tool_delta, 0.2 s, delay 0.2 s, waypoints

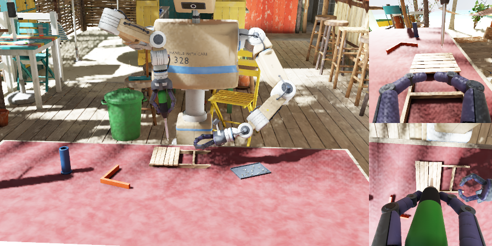R -87 597 1640, 7 100 -1, 100 -7 -5, 28, tips 0 -23 146, 0 22 146. L 43 740 1592, -95 30 4, 5 0 100, 12, tips 0 15 130, 0 -14 131. Base. Camera 828, 0 37 93, 100 0 0

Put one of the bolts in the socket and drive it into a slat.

R533451521512501500486t500527488i500459475 L467510502500494500500t500500501i500500500 B500501500
